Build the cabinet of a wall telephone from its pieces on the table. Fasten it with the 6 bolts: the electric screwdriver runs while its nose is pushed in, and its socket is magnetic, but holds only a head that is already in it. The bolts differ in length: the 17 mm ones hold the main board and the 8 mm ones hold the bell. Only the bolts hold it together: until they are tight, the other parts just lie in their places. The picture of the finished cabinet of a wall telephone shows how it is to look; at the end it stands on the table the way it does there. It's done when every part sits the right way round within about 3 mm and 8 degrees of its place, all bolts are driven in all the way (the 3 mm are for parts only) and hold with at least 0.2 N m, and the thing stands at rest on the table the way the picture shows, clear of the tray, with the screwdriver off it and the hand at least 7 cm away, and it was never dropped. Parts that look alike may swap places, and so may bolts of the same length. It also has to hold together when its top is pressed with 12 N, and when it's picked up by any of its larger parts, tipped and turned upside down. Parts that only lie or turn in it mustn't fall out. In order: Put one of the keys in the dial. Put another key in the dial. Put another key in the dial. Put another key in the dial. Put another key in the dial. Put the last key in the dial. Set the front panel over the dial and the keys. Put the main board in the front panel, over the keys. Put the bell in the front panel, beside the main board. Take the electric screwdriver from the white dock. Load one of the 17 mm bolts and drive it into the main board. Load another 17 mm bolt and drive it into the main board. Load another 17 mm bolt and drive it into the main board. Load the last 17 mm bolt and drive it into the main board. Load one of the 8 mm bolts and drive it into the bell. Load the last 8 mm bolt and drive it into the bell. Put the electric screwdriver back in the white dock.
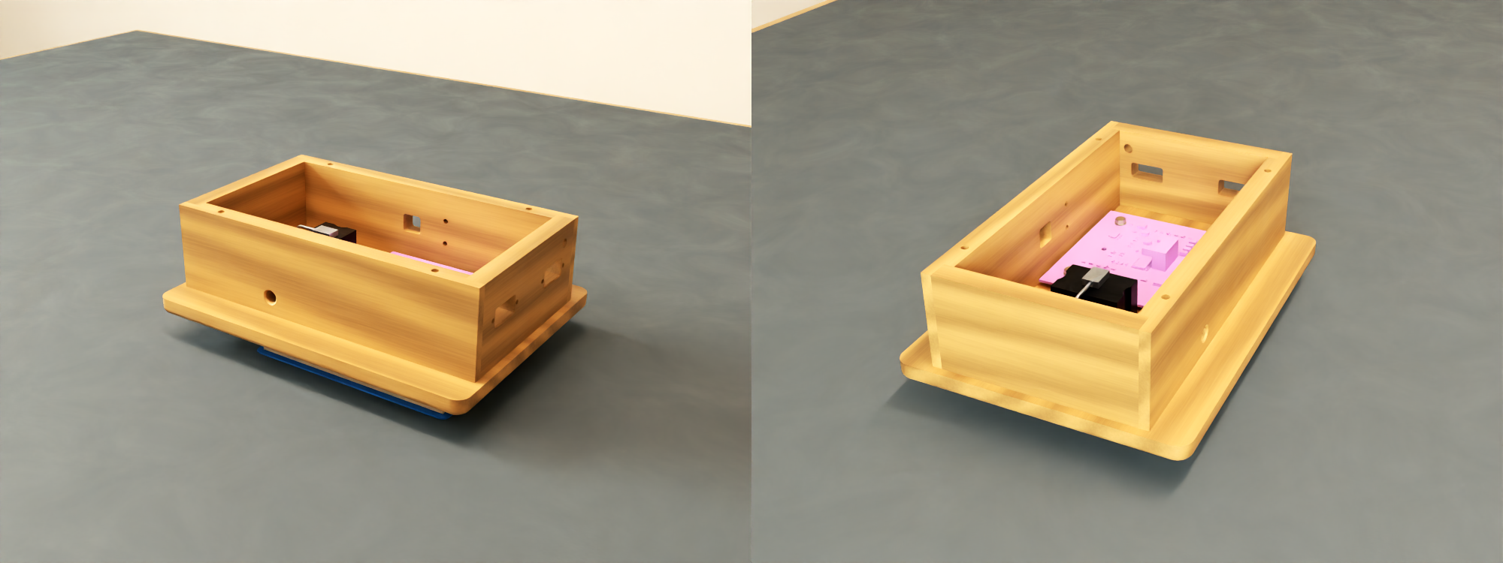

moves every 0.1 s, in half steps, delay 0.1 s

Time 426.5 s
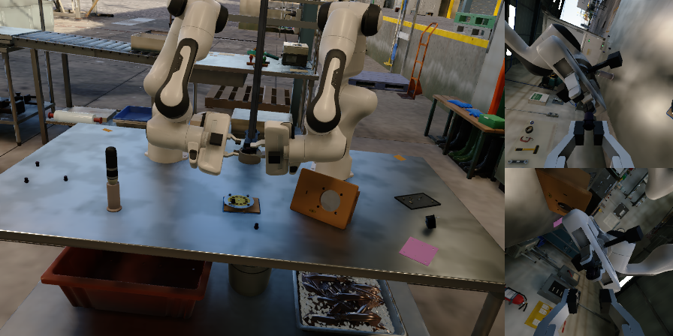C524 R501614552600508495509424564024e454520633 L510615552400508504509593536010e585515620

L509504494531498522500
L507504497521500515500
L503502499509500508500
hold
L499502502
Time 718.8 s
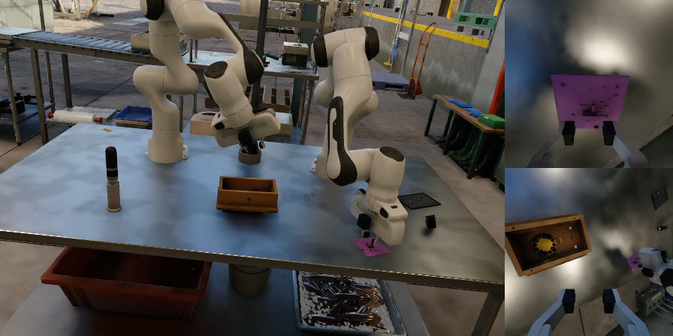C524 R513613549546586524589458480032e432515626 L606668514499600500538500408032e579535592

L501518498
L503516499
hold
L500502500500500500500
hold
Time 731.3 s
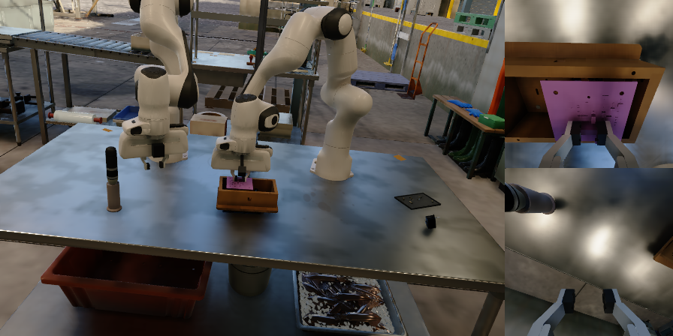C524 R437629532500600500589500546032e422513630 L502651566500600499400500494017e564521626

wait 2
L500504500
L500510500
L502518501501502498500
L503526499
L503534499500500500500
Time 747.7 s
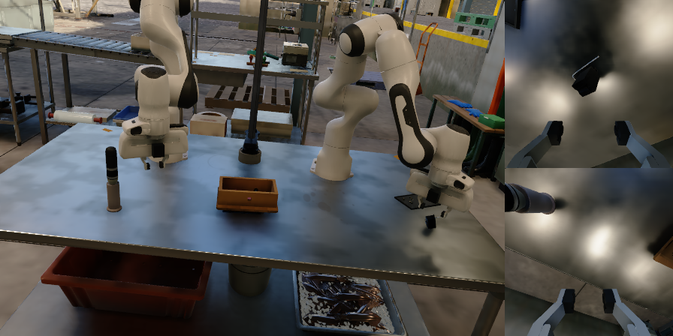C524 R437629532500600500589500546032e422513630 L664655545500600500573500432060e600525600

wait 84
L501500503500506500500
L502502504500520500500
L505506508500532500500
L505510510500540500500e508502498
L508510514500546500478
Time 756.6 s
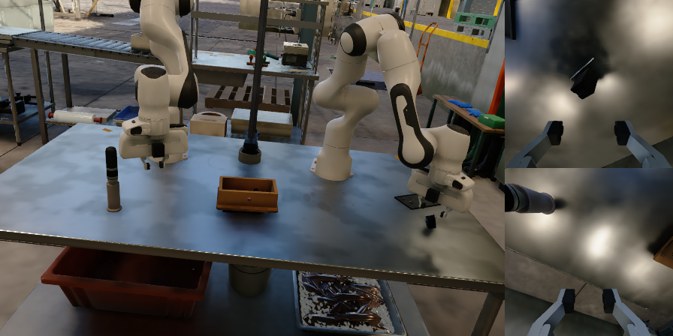C524 R437629532500600500589500546032e422513630 L664656546500600500563500423060e602524600

L507510516500554500500
L509510515500558500500
L508512514500556500500
L509514512500548500500
L505516510500538500500
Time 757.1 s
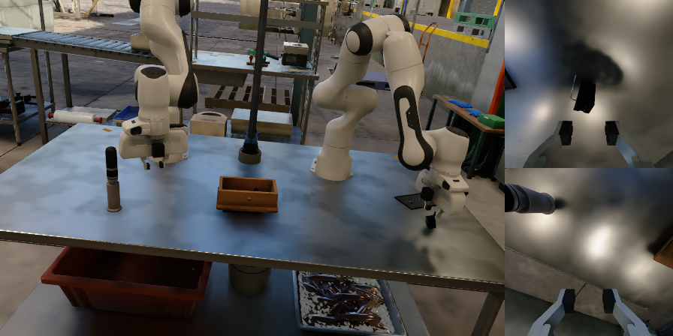C524 R437629532500600500589500546032e422513630 L667659550500600500517500402038e606524601

L505518508500528500500
L502520504500518500500
L502522501500510500500
L501520498
L503516499e501512484
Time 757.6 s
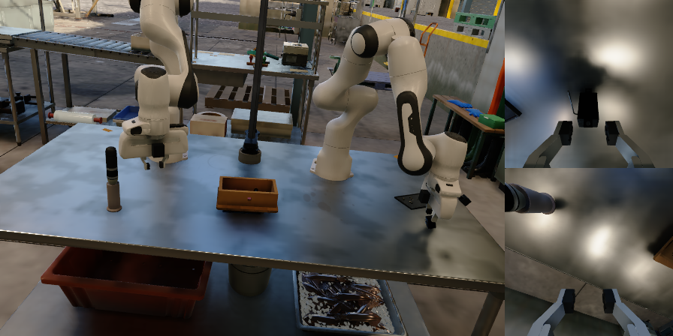C524 R437629532500600500589500546032e422513630 L667664552500600500492500400038e610526598

L500514500
L499510502
L500504500
hold
L500500500
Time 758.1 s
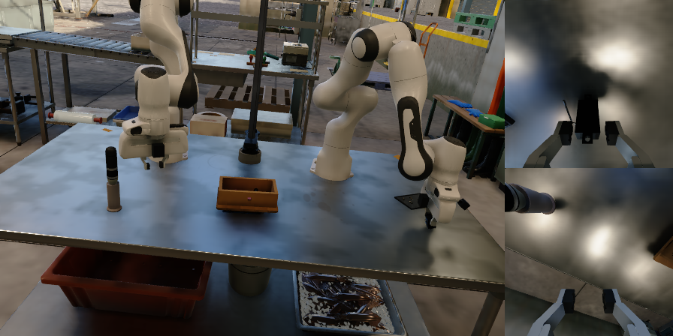C524 R437629532500600500589500546032e422513630 L668667552500600500492500400038e610528596

hold
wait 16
L500500500500500500462
hold
hold
hold
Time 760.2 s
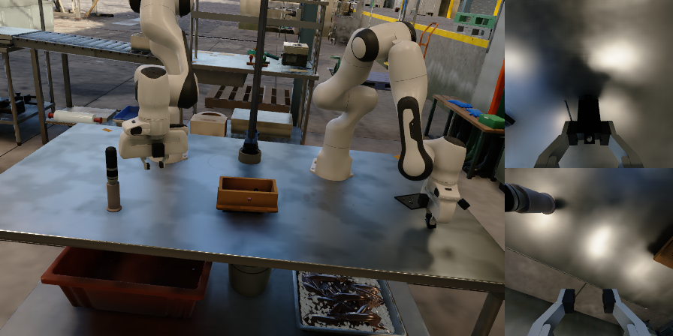C524 R437629532500600500589500546032e422513630 L668667552500600500493500400023e610528596

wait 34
R502500501500498500500
R516494508499490497500 L500490500
R537484513499478494500 L500476500
R555476517498466492500 L500464500
R570474520498460492500 L497456498501502503500
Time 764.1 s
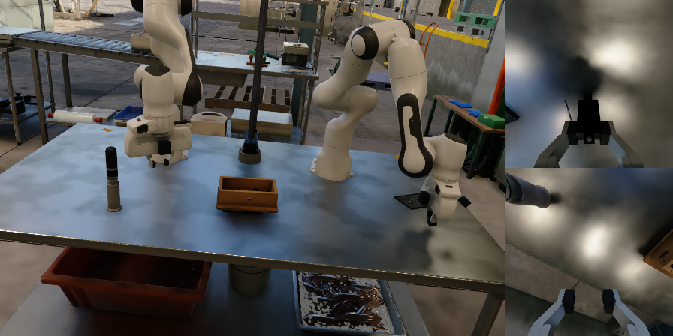C524 R443627534503600499583498556032e423512632 L668664552500600500493500400023e610527597

R583470525496452491500 L489452495504502505500
R593468532496446488500 L476452490508502510500
R597464529494444487500 L457456483512504515500
R601464527491444488513 L445458475515506518500
R600464529490444486500 L426462468519508523500
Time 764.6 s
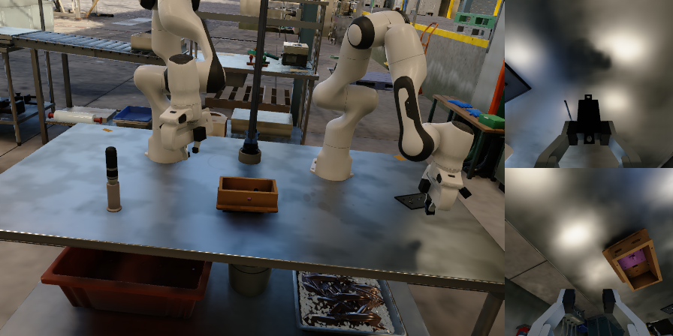C524 R466618542513599499546495589032e427510640 L661652549491599507490506401023e607520606

R596468531490444486512 L412466467521508527500e483500497
R596466531488444488500 L404468469522508530500
R596466531487444487500 L402472472522508530500
R599464530485446486500 L401472474522506530500
R597466529484446488500 L400472476519506530500
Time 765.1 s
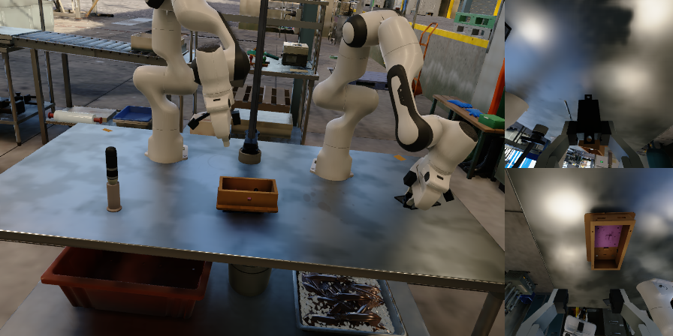C524 R493609550526597498493504600048e431510646 L637643541470591527479522405023e603520607

R598464532483446490500 L400474483517506529500
R595462533482448487500 L400474490517506529500
R592466531482450487500 L398474494517506529500
R585474526481454488500 L398472494517504529500
R576488521485462491500 L395474499517504529500
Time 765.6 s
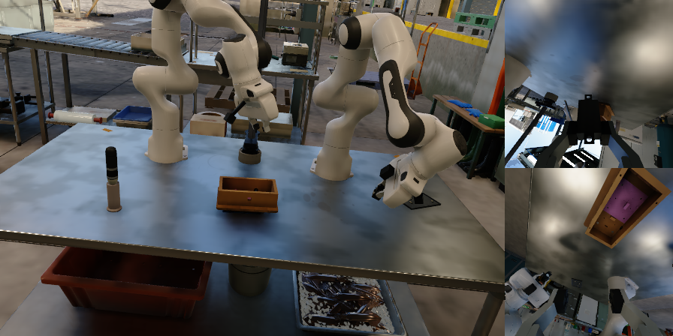C524 R519600559537593498448522582048e433510648 L610636538450575543467530410023e601522603

R565500517488472493500 L393474507517504529500e481510488
R550516510491482495500 L391474513517504529500
R536524506496490495500 L393474517515504528500
R521528501499496497500 L399472520515504528500
R513524498 L398472524517502529500
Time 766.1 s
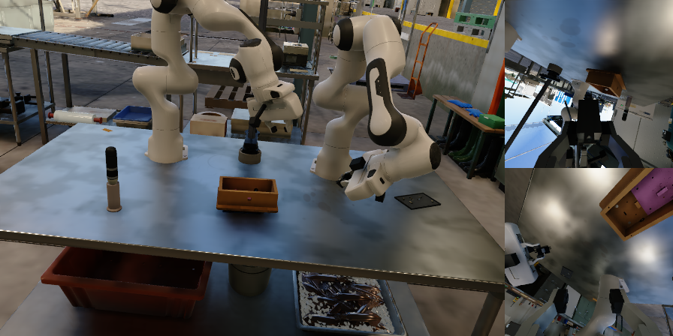C524 R533602562542591499434532568048e436511641 L582629541436554555456534417023e597524601

R506516499 L401474531516502531500
R503506499 L404474537516502531500
L407472541518502532500
L409472540518500532500
L419474539516500531500
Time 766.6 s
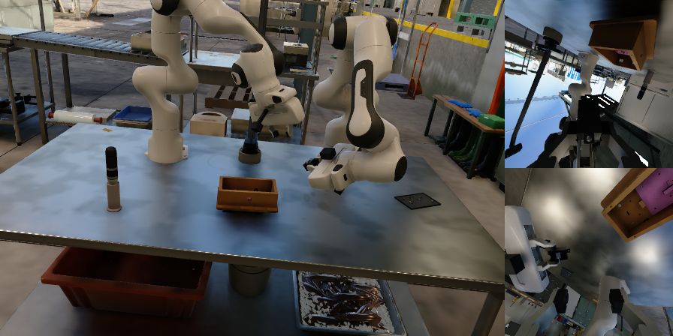C524 R535605562542591498434532568048e437512638 L556621551427526564444532423023e594524601

L432476538514500527500e482504498
L445478532511500523500
L457482528510500518500
L476488516507500511500
L490496505
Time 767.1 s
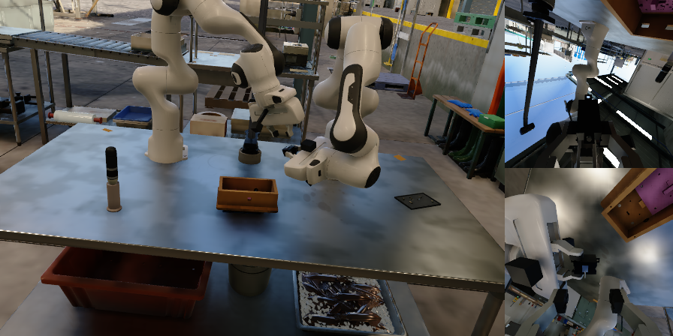C524 R535605562542591498434532568048e437512638 L540615559425503566438528427023e590525601

hold
hold
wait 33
R503506499
R507514497
R511524497500502500500
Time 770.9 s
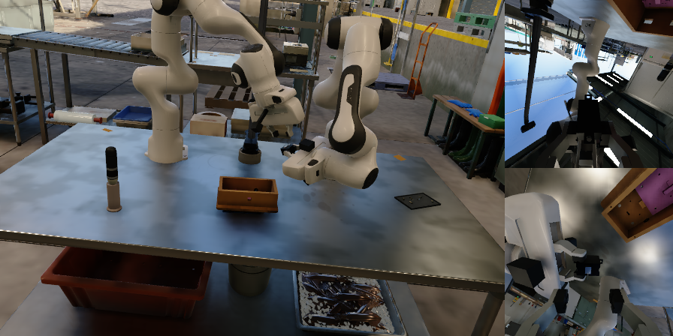C524 R535605561542591498434532568048e437512638 L540615560424502566437528427023e590525600

R513528498
R513530498500502500500
R512528496500504500500
R511526497
R509518501
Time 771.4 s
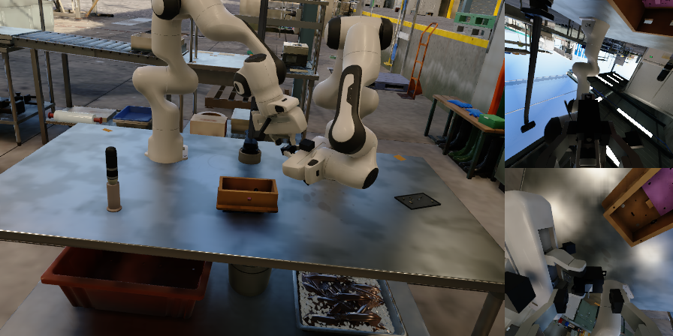C524 R538613561542591498435532569048e440515632 L540615560425502566437528427023e590525600

R504510500
hold
hold
R500502500500500500460
R500502500500500500460
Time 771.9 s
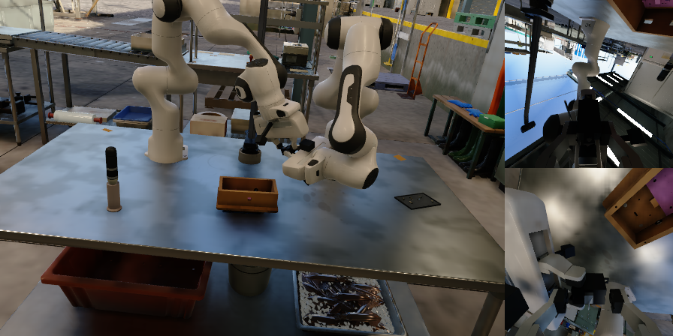C524 R539615561542591498435532569048e441516630 L540615560424502566437528427023e590525600

R500500500500500500460
R500498500500500500460
hold
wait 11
L500500500500500500527
hold
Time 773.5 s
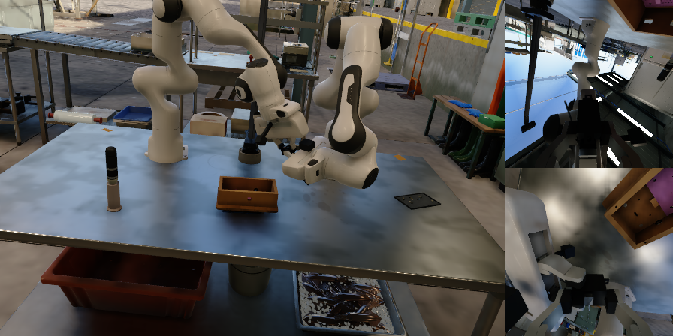C524 R539615561542591498435532569036e441516629 L540615560425502566437528427023e590525600

hold
hold
hold
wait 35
L506500494
L517500487
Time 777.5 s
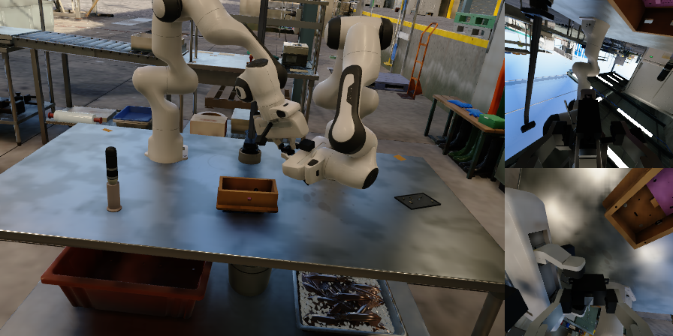C524 R539615561542591498435532569036e441516629 L540615560425502566437528427050e590525600

L530502481501498498500
L538504476500500496500
R497502501502502501500 L548506471502500489500
R494504501503504502500 L559512468505500480500
R489512503504510505500 L574520468508498468500
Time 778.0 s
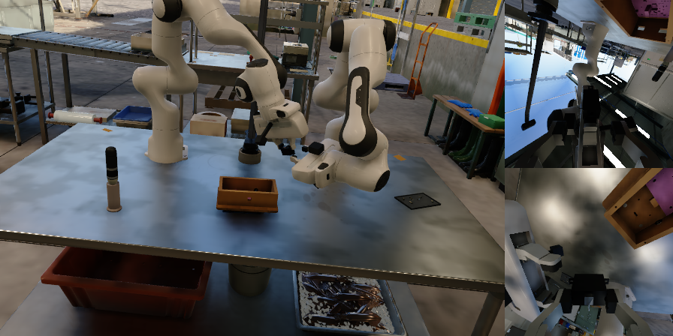C524 R539616561542591498436531570036e441516629 L548616554425504565439531427050e592527598

R482522503505518510500 L581524472509496459500
R474534505508528517500 L589528477511494452500
R464544508511538523500 L596532482512494446500
R456554510514546527500 L600536486511492444500e503494507
R452560510514552530500 L598534490510488445500
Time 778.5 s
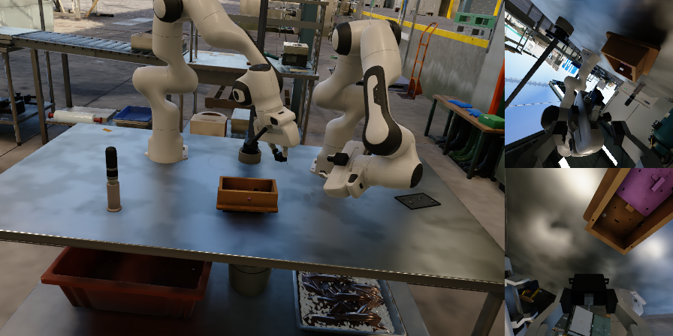C524 R533623562529596497450518585036e442516629 L571623547428527564460559430050e596527597

R453562508510550530500 L598532497508486449500
R461560509507544528500 L601530504507486450500
R469554509504534521500 L601530508506484452503
R478544505503524514500 L600532510505484454500
R486534503502516508500 L600530513503482457510
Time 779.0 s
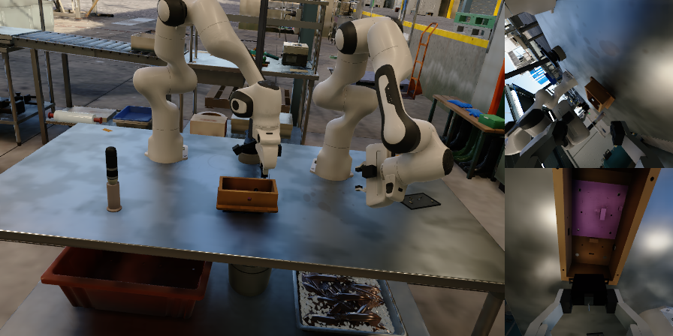C524 R522639564503600498488502599036e447520626 L598632547439554558503575434050e598525599

R492524502 L599526519500480458500e504488517
R497514501499502502500 L599522523500478458500
L595524528500478458500
R502500501 L596528535499476460500
L593528543498476461500
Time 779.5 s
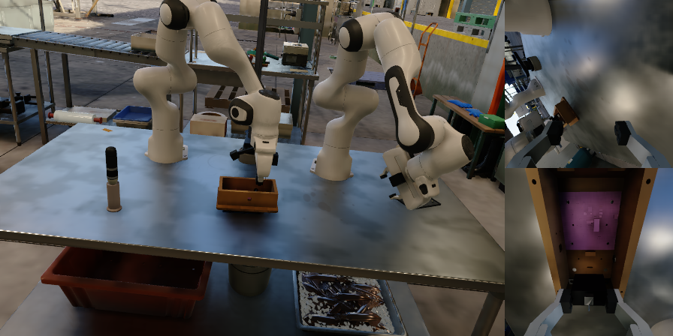C524 R520646565499600499495501600036e449522623 L626639552454574549544567440060e601522603

L592528549497474463500
L588530552494472464500
L586530555493470463500e506488520
L583530560493468463500
L579530563491466461500
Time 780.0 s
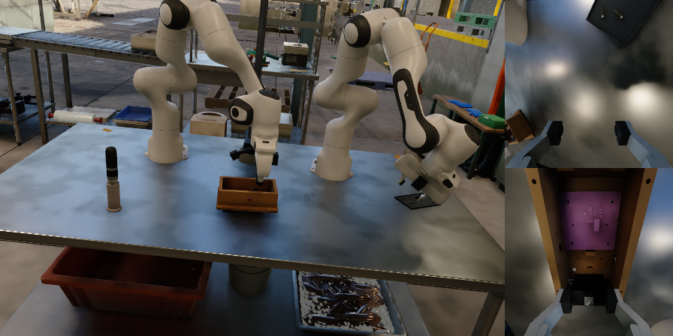C524 R520645565499600499495501600036e449521623 L650647565471588536578544455060e604519608

L575530565488464462500
L566528564486466466500
L558528562487468468500
L548526555488470474500
L537520546490474478500
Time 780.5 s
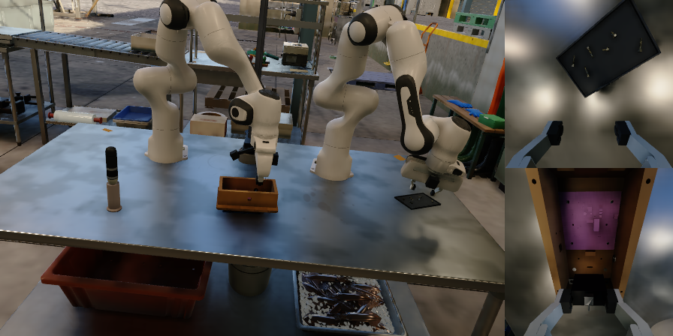C524 R520645565499600499495501600036e449521623 L670654581492598520598512482060e607517612

L524514534493484484500
L509506515495494492500
hold
L500500500500500500500
hold
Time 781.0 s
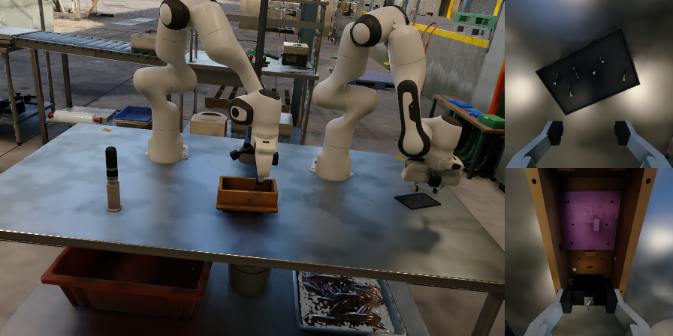C524 R520645565499600499495501600036e449521623 L675657589501599513600500495060e609518611

hold
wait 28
R500502500
R500510500
R502520501
R502530501501500498500
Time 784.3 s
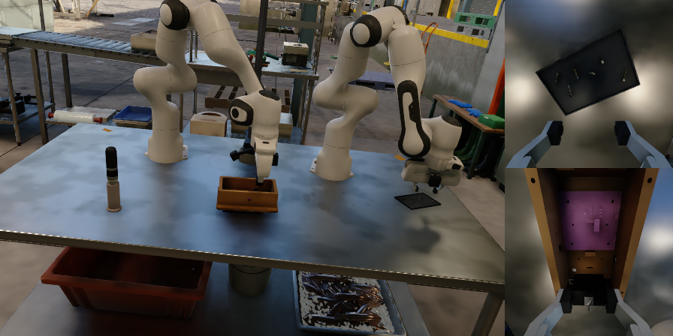C524 R520646565499600499495501600036e449522623 L675657589500599514600500495060e609518611

R502530501
R501526503
R502516501
R500508500500498500500
hold
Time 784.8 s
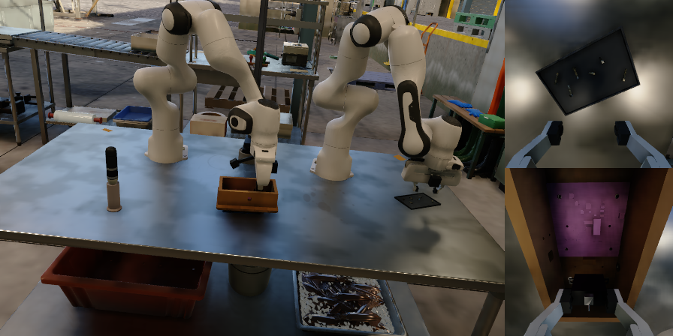C524 R520654565500600499495501600036e452525619 L675657589501599514600500495060e609518611

hold
hold
hold
hold
hold
R500500500
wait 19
R500500500
R500504500
R500506500
R500506500
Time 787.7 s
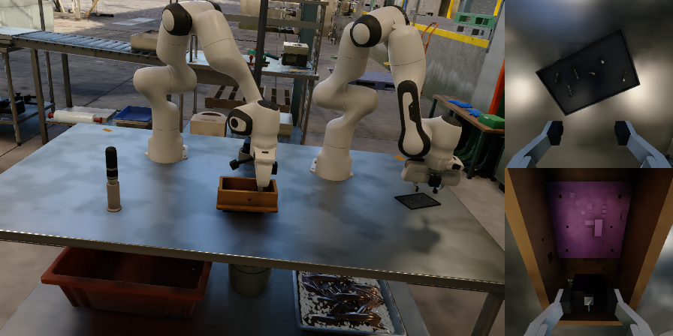C524 R520654565500600499495501600036e452525619 L675657589500599514600500495060e609518611

R500506500
R500506500
R500504500
hold
hold
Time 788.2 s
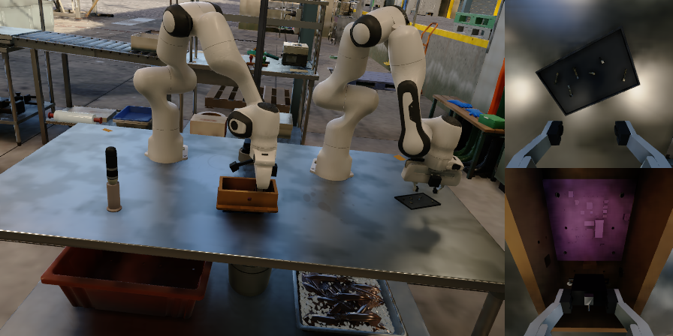C524 R520656565500600499495501600036e452526618 L675657589500599514600500495060e609518611

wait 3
R500502500
R502504501
R502510501
R500512500500502500500
R499514502
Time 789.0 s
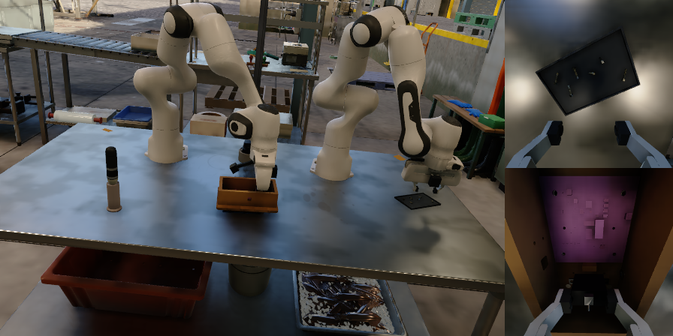C524 R520658565500600499495501600036e453527617 L675657589500599514600500495060e609518611

R500512500
R497512501
hold
hold
hold
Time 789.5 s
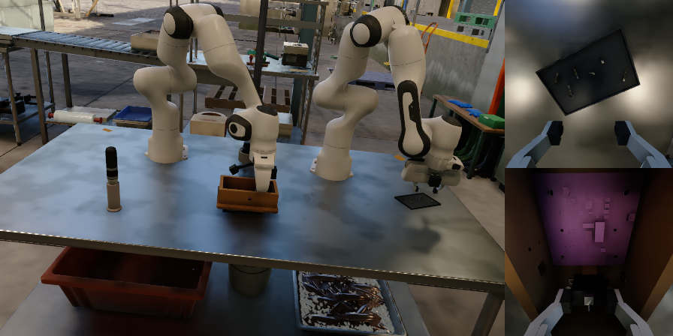C524 R520658565501600499495501600036e453528616 L675657589500599514600500495060e609518611

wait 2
R499512502
R499516502
R499522502
R499526502
R500500500500500500500
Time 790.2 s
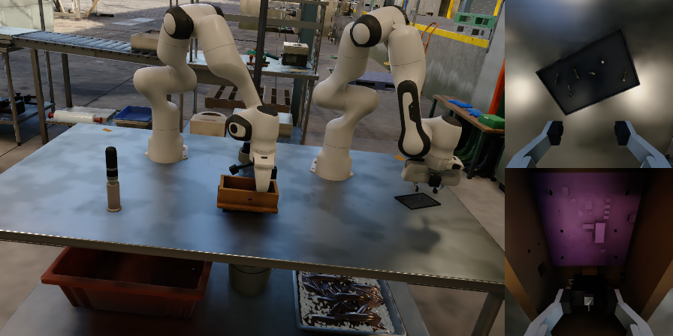C524 R520659565500600500495500600036e453528616 L675657589500599514600500495060e609518611

R499500502499500502500
hold
hold
R499496497
hold
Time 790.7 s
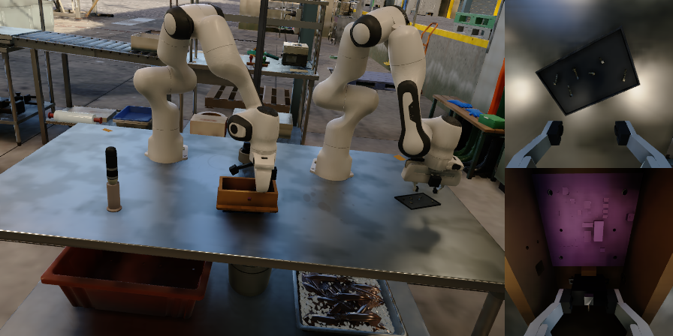C524 R520659565500600499495501600036e454528616 L675657589500599514600500495060e609518611

hold
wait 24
R500502500
R500504500
R500506500
R500504500500498500500
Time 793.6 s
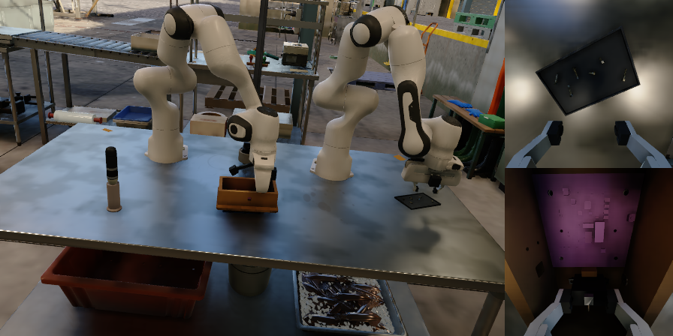C524 R520660565500600499495501600036e454528616 L675657589500599514600500495060e609518611

R500504500
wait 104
R500500500
hold
R500502500
hold
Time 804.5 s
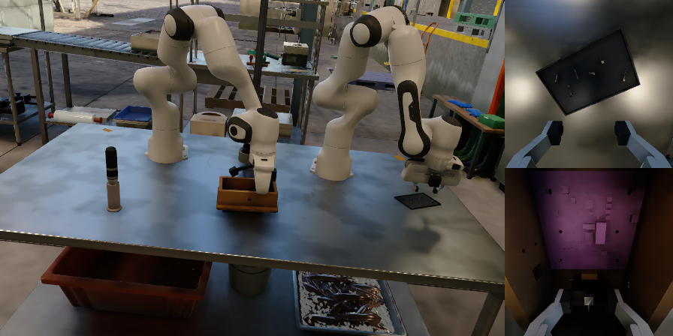C524 R520661565500600499494501600036e454529616 L675657589500599514600500495060e609518611

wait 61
R500500500500500500515
R500500500500500500505
hold
hold
hold
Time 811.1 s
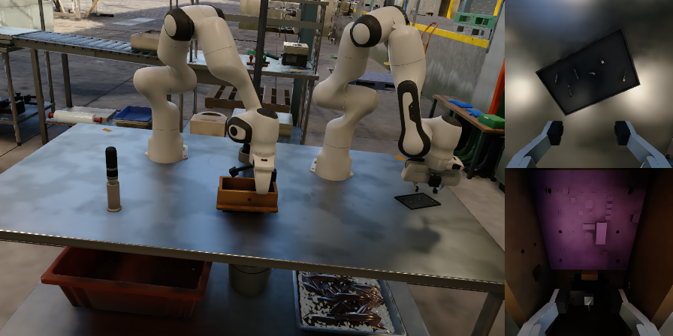C524 R520661565500600499494501600041e454529615 L675657589500599514600500495060e609518611

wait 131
R500498500
R500488500
R500476500
R502466501
R501460503
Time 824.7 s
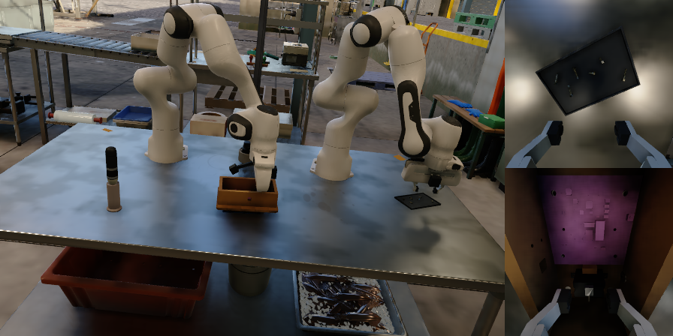C524 R520657565500600499495501600041e453527617 L675657589500599514600500495060e609518611

R496452500500502500500
R484448495500504500500
R468446492500506500500
R451446491502510501500
R435446488502512501500
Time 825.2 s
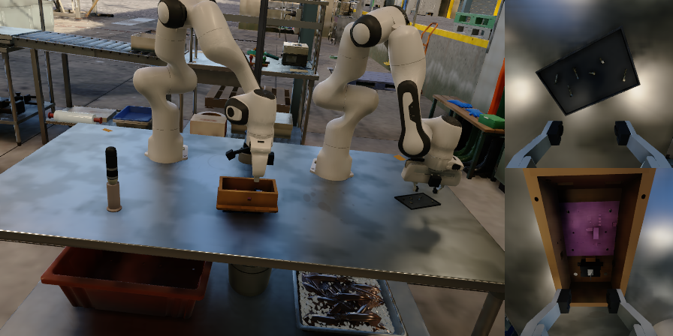C524 R515644564500600499498501600041e447521624 L675657589500599514600500495060e609518611

R421448484500514500500
R411450480500518500500
R407454480502520501500
R406456477502518501500
R404458473502518501500
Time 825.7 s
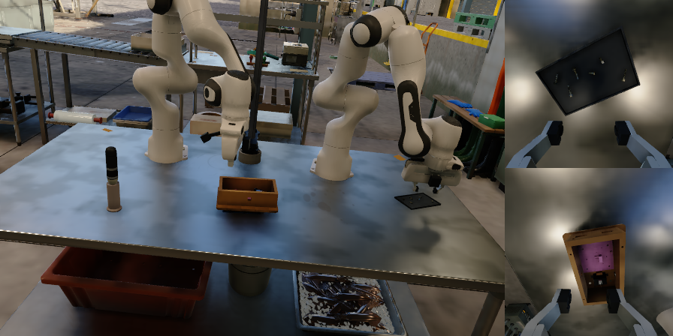C524 R492630560500600499514501599041e435512636 L675657589500599514600500495060e609518611

R405460467502520501500
R404464465502522501515
R403468463502520501500
R401470462500520500500
R400472464499520502500
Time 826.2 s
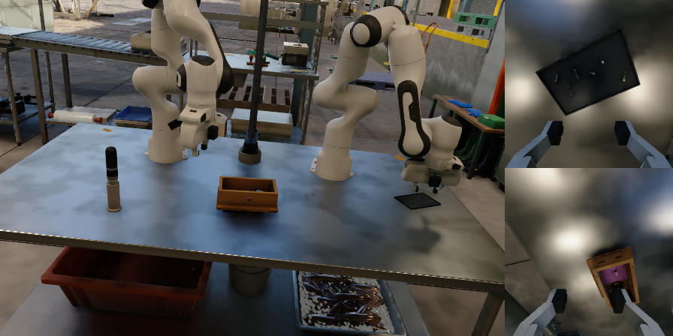C524 R466620551501600500531500595056e428509645 L675657589500599514600500495060e609518611

R398476468501520503500
R395482473502520501500
R392488478500518500500
R393490483499518502500
R395492487501520503500
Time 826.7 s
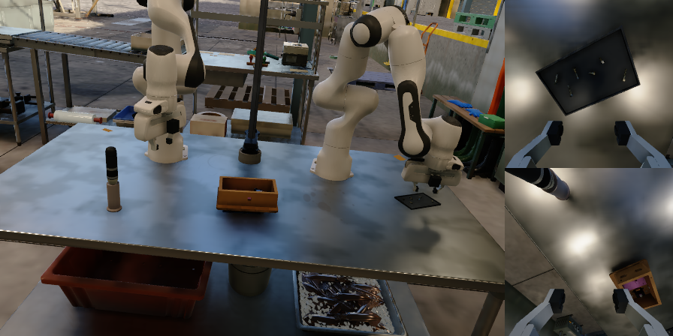C524 R438615543500600500548500588056e423509648 L675657589500599514600500495060e609518611

R398496491502520501500
R399502496500520500500
R406504501499520502500
R416506502499516502500
R432508503500512500500
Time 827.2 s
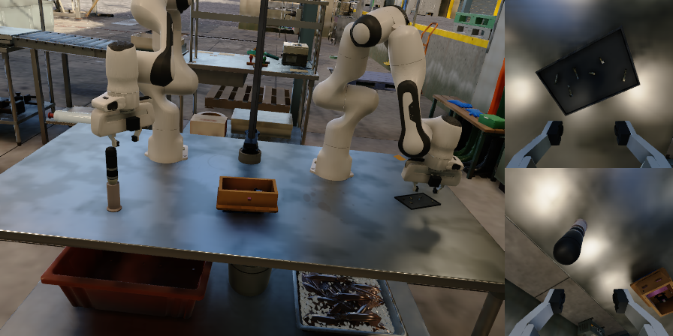C524 R411615542500600500563500577056e419509648 L675657589500599514600500495060e609518611

R447510505500510500500
R472506504
R492502502501502503500
hold
hold
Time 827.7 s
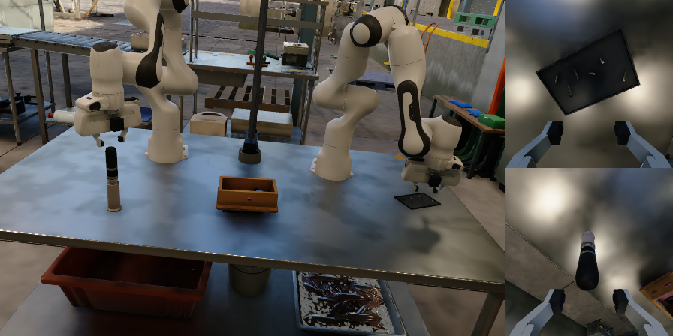C524 R402616543500600501568500573056e417509646 L675657589500599514600500495060e609518611

hold
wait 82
R500504500
R499514497
R498528496
R498536499500502500500
